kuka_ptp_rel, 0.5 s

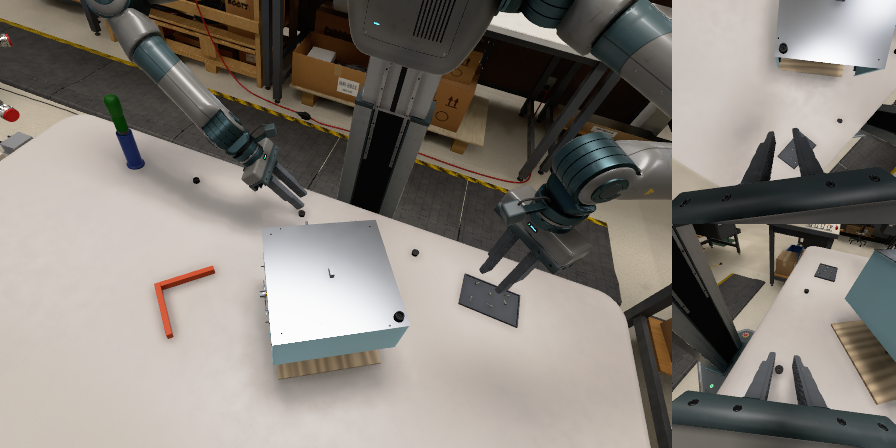R joints 51 60 -107 120 -94 26 -59, 301 -145 73, -16 69 -71, 98 21 -1, 32. L joints 71 58 -78 123 79 -91 19, 494 300 273, 1 0 -100, -71 -70 0, 32. Torso joints 849. Base. Camera 932 75 805, -62 -11 -77, -32 94 13

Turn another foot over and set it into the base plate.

R: PTP_REL {A1 0.03, A2 -0.18, A3 -0.37, A4 -0.34, A5 0.42, A6 -0.45, A7 -0.79}
L: PTP_REL {A1 -0.47, A2 3.51, A3 0.53, A4 1.90, A5 0.50, A6 0.46, A7 -1.51}
